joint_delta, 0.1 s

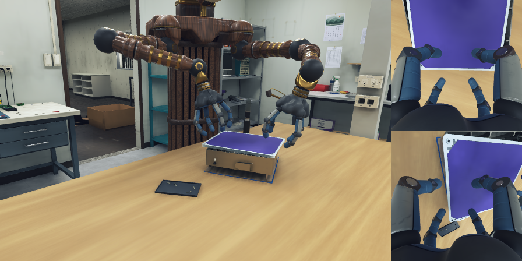R joints 56 93 -107 130 68 -58 82, 591 -148 910, 27 24 -93, 96 -6 26, 102, tips 0 -61 179, 61 0 179, 0 60 179, -61 0 179. L joints 17 91 -106 58 119 -79 34, 793 37 910, -24 -23 -94, -97 6 23, 102, tips 0 61 179, 61 0 179, 0 -61 179, -61 0 179. Torso joints 300. Base. Camera 1654 -654 1198, -91 34 -25, 35 94 1

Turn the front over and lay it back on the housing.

R502510516503522495494501t500499500i500500500m500500500r500500500 L503508508504503489504501t500499500i500500500m500500500r499500500 B500500500
